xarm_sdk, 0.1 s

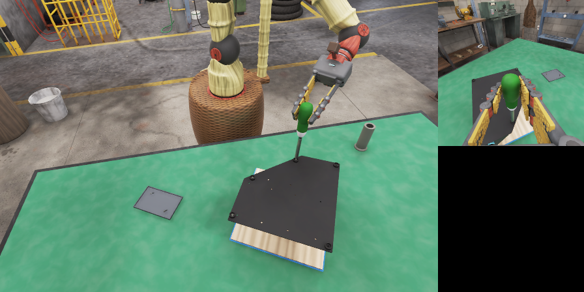R 538 123 317, 54 -70 -47, -79 -61 0, 35. Base. Camera 1067 -198 776, -71 10 -70, 20 98 -6
arm.set_servo_cartesian([538.3, 123.4, 317.4, 179.5, -61.9, -51.6])
arm.set_gripper_position(226)
base.move(0.0, 0.0, 0.0)

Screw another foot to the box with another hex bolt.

arm.set_servo_cartesian([537.9, 123.0, 315.7, 179.4, -61.9, -51.6])
arm.set_gripper_position(166)
base.move(0.0, -0.2, 0.0)
